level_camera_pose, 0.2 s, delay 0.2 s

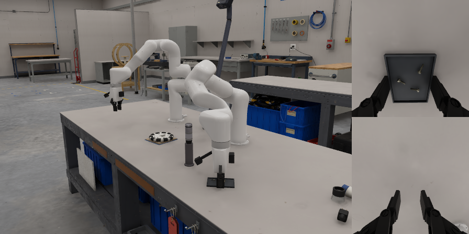R -435 454 2195, -1 100 0, 45 0 89, 40. L 175 567 1197, 1 100 1, 16 -1 99, 78. Camera 1344, -1 24 97, 100 2 0
R391613799499600500545500589040 L544642549501600501516499599078

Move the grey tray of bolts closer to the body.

L544640549501600501516499599068
